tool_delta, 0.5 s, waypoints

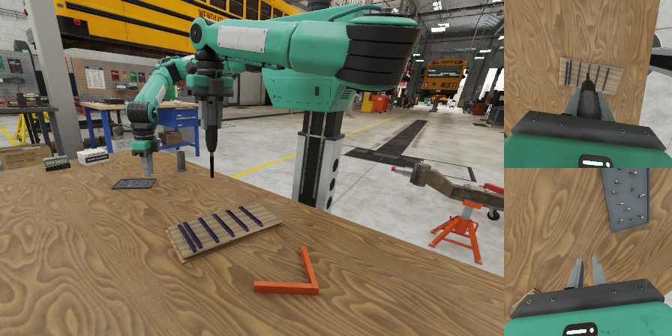R -362 295 764, 1 100 0, -5 0 100, 18. L -106 93 612, 0 100 0, 83 0 56, 30. Base. Camera 1155, 1 33 94, 100 -4 0

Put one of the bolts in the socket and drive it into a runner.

R558545516500501597496 L500500499500500500490 B500500500
